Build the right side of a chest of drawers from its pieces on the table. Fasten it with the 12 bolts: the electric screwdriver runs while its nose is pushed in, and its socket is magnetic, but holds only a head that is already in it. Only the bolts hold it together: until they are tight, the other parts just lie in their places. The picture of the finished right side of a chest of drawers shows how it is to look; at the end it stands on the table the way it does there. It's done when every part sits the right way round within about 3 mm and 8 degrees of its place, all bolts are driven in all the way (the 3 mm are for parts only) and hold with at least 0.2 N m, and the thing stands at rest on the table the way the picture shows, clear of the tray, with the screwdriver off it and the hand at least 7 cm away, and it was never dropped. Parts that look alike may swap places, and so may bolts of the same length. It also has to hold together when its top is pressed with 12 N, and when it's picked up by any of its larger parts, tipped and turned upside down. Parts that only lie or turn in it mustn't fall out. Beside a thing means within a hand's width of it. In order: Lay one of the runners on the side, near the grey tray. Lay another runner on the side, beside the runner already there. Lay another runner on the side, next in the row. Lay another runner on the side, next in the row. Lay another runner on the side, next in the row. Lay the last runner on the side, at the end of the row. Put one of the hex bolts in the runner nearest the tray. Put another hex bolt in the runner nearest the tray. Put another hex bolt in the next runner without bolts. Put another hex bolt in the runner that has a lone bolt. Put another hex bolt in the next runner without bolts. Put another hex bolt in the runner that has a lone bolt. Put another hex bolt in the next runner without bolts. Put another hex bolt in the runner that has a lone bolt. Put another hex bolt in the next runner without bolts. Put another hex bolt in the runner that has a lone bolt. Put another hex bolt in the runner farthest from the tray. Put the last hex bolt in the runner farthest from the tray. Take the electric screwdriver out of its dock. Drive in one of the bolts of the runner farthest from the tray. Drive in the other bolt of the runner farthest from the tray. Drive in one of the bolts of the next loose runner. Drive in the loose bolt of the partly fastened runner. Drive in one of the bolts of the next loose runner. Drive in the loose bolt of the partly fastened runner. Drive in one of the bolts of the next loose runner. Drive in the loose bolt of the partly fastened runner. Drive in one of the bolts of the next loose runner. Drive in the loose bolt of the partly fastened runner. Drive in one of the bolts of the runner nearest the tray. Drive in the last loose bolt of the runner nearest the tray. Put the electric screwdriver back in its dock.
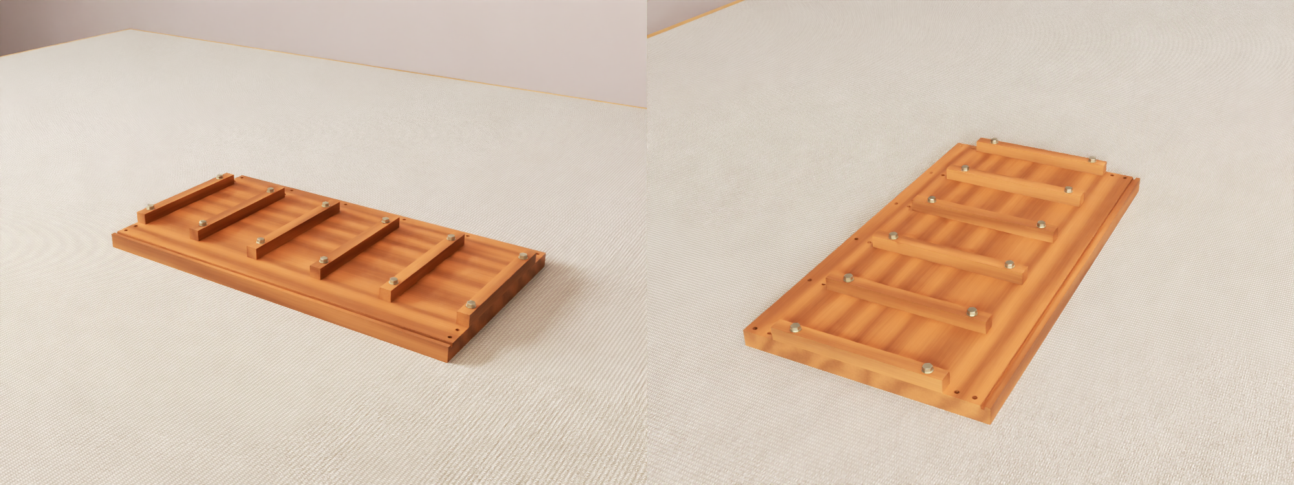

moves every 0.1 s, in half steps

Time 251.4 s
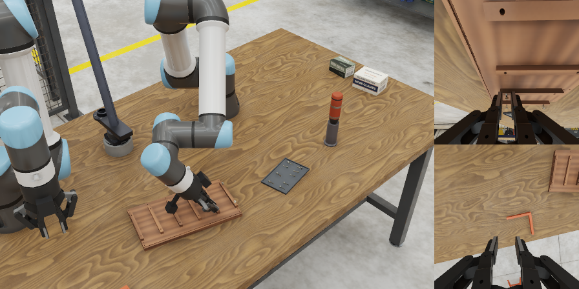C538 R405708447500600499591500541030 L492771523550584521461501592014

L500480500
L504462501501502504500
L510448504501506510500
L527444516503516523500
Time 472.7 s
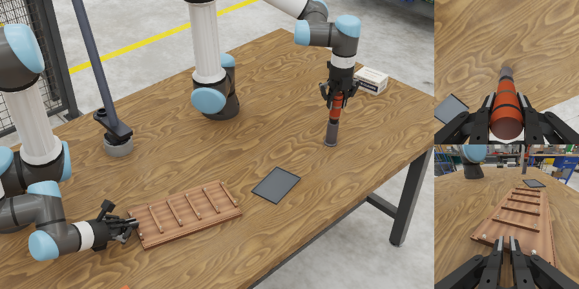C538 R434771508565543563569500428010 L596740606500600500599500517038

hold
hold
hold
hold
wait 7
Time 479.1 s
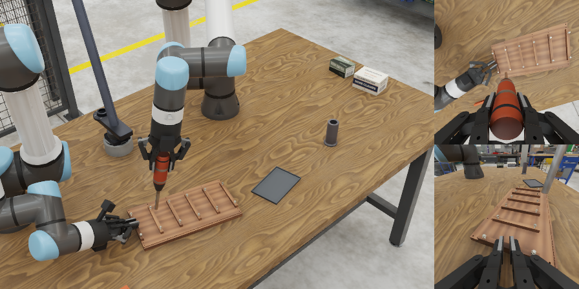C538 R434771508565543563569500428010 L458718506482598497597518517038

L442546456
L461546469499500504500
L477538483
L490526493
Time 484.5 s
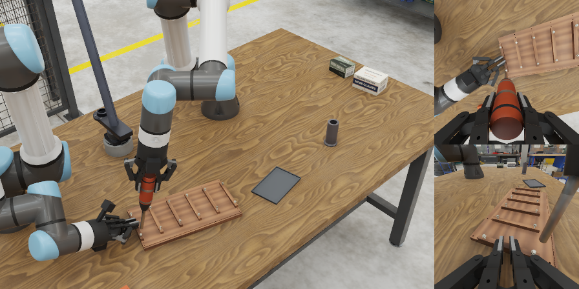C538 R434771508565543563569500428010 L450728500480598496596520517038

hold
hold
hold
hold
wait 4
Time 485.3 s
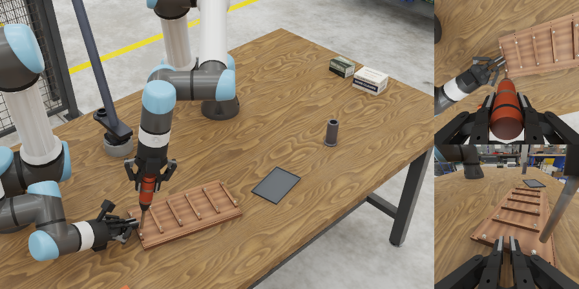C538 R434771508565543563569500428010 L450728500480598496596520517038

hold
hold
hold
hold
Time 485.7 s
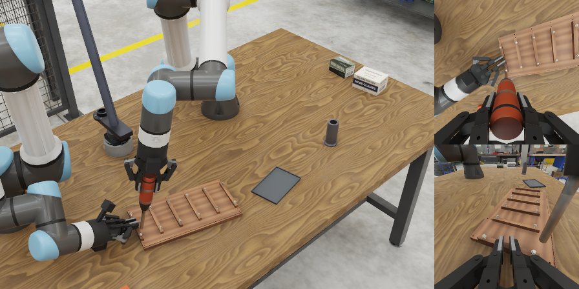C538 R434771508565543563569500428010 L450728500480598496596520517038

hold
L499502501
L497506503
L497514503
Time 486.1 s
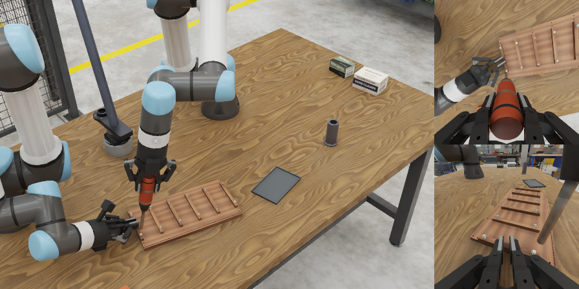C538 R434771508565543563569500428010 L450729500480598496596520516038

L496524504
L496526504
L499518501
L500510500
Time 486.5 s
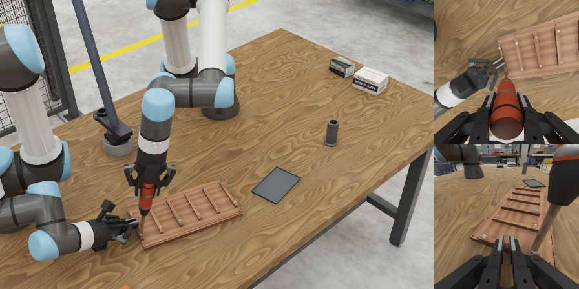C538 R434771508565543563569500428010 L449734501480598496596520516038

L500508500
L499504499
L496502499
L494502497
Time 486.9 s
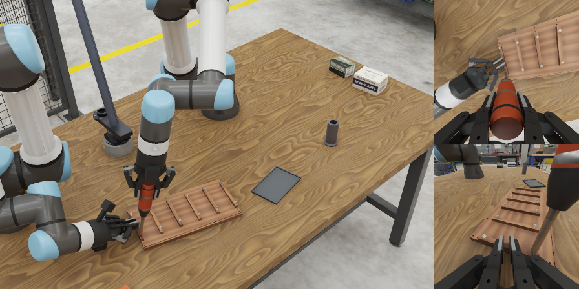C538 R434771508565543563569500428010 L448735501480598496596520516038

L494502497
L492500500500500497500
L484498499501500493500
L479498496501500487500
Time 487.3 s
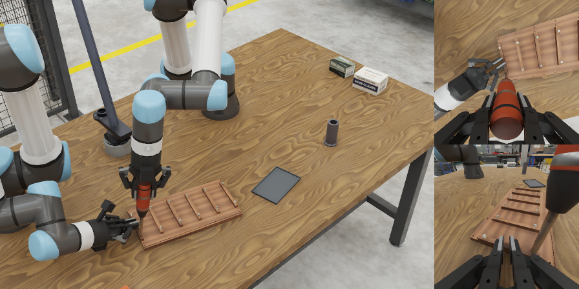C538 R434771508565543563569500428010 L446735500486599498598514517038

L475498494503500483500
L475498497503500483500
L476502498503500483500
L482506498501500487500
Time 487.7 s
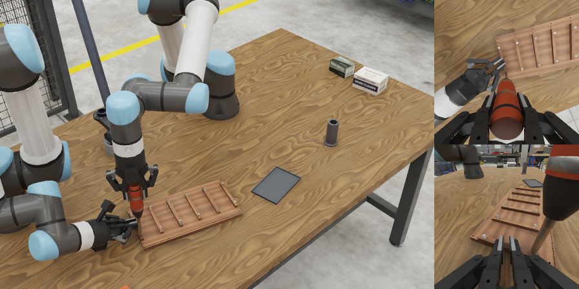C538 R434771508565543563569500428010 L441735499500600500599500517038

L490510499
L499512499501500499500
L500510500
hold
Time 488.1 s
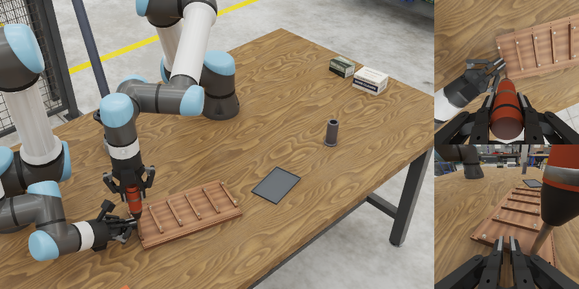C538 R434771508565543563569500428010 L440736499502600500599498517038

L500508500
hold
hold
hold
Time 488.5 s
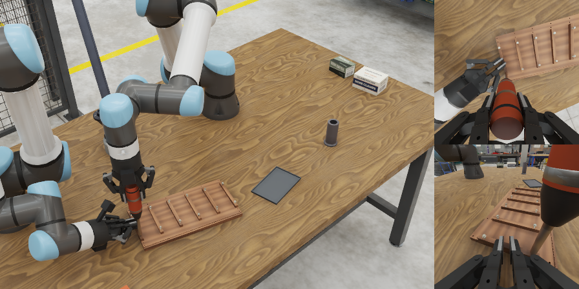C538 R434771508565543563569500428010 L440736499502600500599498517038

L500508500
L500510500
hold
hold
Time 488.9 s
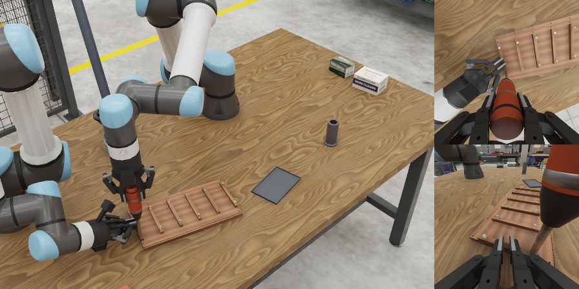C538 R434771508565543563569500428010 L440736499502600500599498517038

hold
L501510501
hold
hold
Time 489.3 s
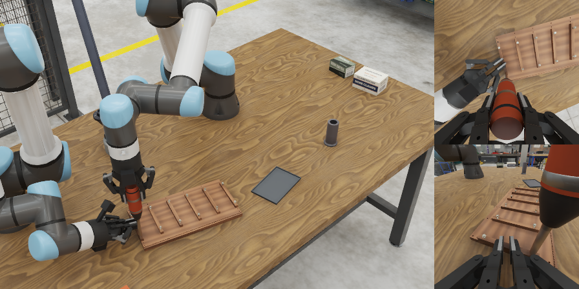C538 R434771508565543562569500428010 L440736499502600500599498517038

hold
L501510501
L500510500
L500510500
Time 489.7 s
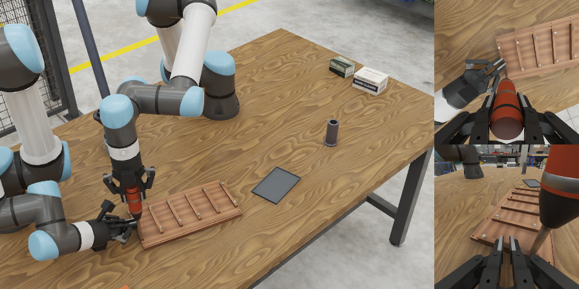C538 R434771508565543562569500428010 L440736499502600500599498517038

hold
L501512501
hold
hold
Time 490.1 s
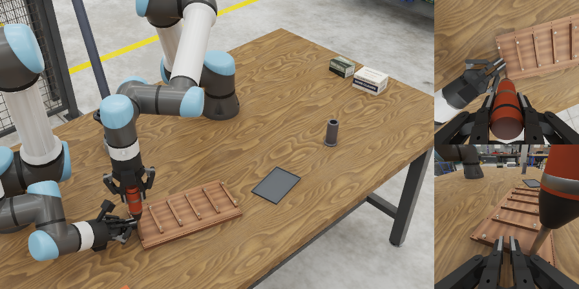C538 R434771508565543562569500428010 L440737499502600500599498517038

L501512501
L501514501
hold
hold
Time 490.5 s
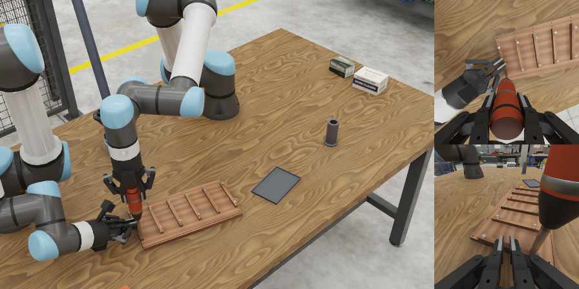C538 R434771508565543562569500428010 L440737499501600500599499517038

hold
hold
hold
hold
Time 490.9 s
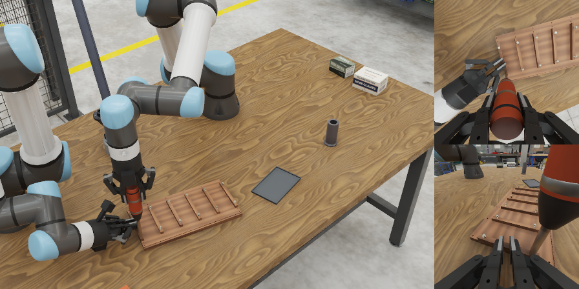C538 R434771508565543562569500428010 L440737499501600500599499517038

hold
hold
hold
hold
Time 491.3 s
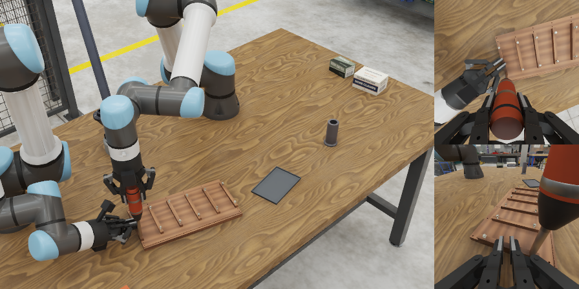C538 R434771508565543562569500428010 L440737499501600500599499517038

hold
hold
hold
hold
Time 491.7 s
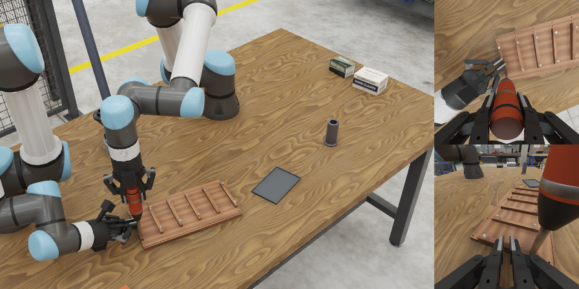C538 R434771508565543562569500428010 L440737499501600500599499517038

hold
hold
hold
hold
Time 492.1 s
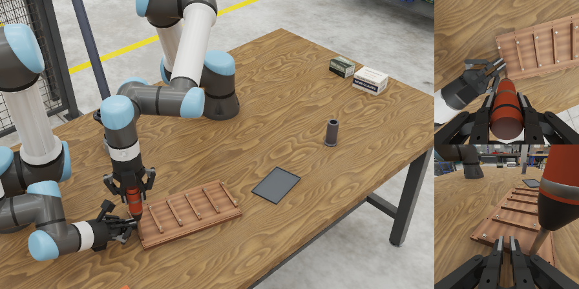C538 R434771508565543562569500428010 L440737499501600500599499517038

hold
hold
hold
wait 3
L500500500
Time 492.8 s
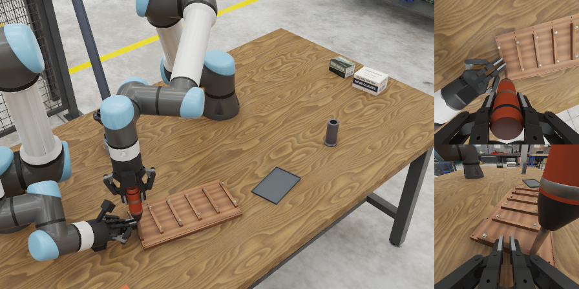C538 R434771508565543562569500428010 L440737499501600500599499517038

L501490501
L503476506500500503500
L504462516
L505460537500500508500
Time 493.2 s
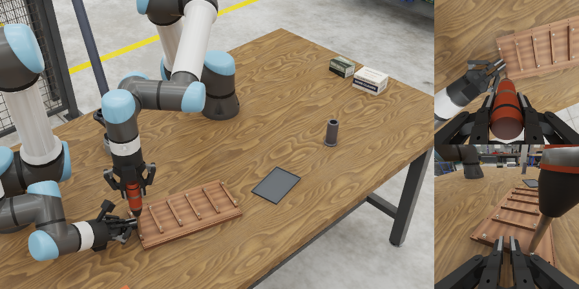C538 R434771508565543562569500428010 L440733501500600500599500517038

L510478564499500516500
L505490574497500520500
L498492569497500523500
L497492554498500518500
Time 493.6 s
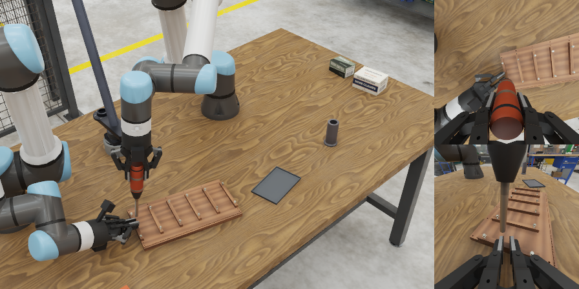C538 R434771508565543562569500428010 L441730515486599497598514517038

L496490535499500513500
L497494520
L499496507500500503500
hold
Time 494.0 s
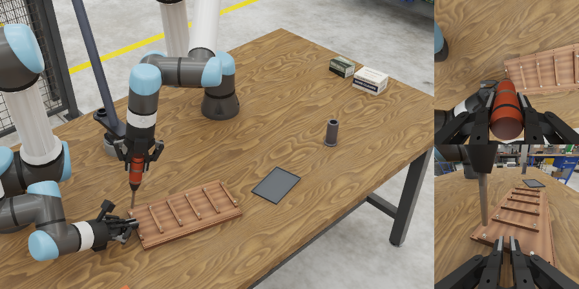C538 R434771508565543562569500428010 L441729520481598497597520517038

hold
hold
hold
hold
hold
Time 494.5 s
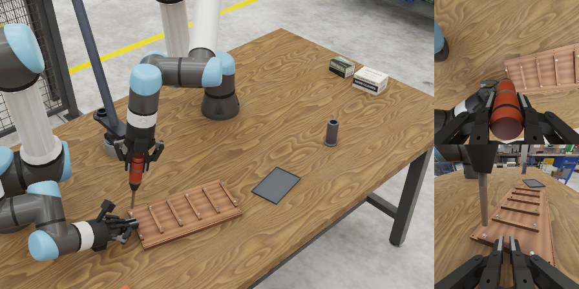C538 R434771508565543562569500428010 L441729520480598497597520517038

hold
hold
hold
hold
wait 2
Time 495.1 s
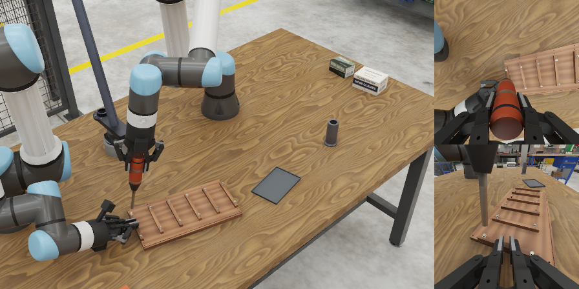C538 R434771508565543562569500428010 L441729520480598497597520517038

hold
hold
hold
hold
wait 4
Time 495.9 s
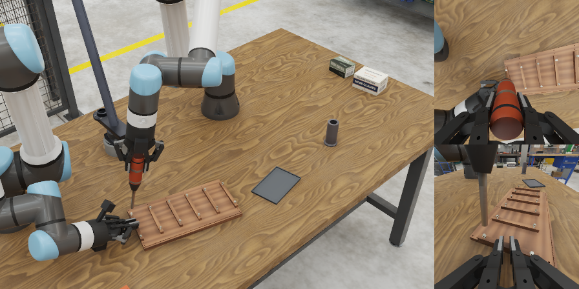C538 R434771508565543562569500428010 L441729520480598497597520517038

hold
hold
hold
hold
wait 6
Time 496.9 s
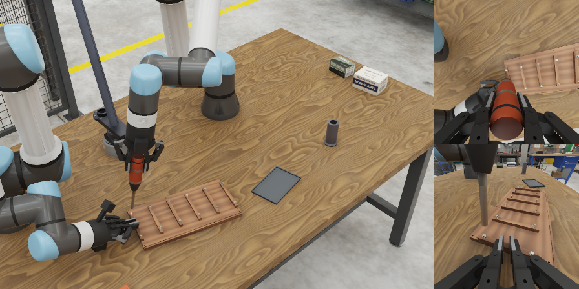C538 R434771508565543562569500428010 L441729520480598497597520517038

hold
L499502501
L496508501
L496518501
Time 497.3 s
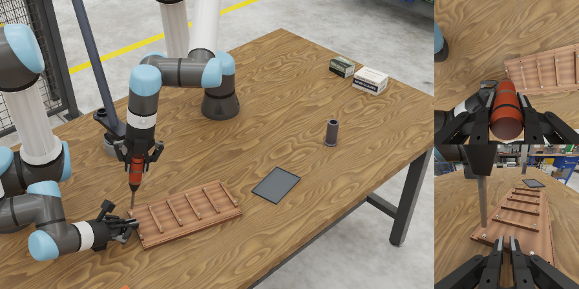C538 R434771508565543562569500428010 L440730520480598497597520517038

L497524503
L500520503
L501514501
L501510501
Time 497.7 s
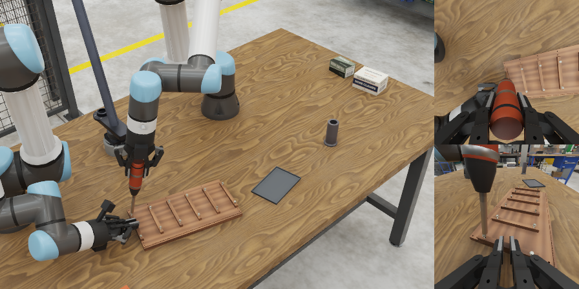C538 R434771508565543562569500428010 L440734521480598497597520517038

L499508501
L496502501
L494504500
L494502500
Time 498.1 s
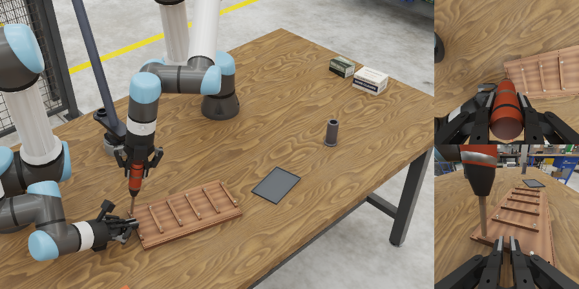C538 R434771508565543562569500428010 L439735521480598496597520517038

L494500500501500499500
L487498499501500493500
L480498497503500489500
L475498494503500483500
